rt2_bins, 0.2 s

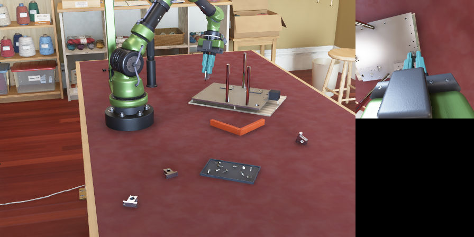R 343 224 100, -22 -27 -94, -77 64 0, 11. Camera -162 -1522 617, 20 91 -37, 98 -22 -1

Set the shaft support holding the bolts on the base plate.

0 132 132 121 128 128 129 239
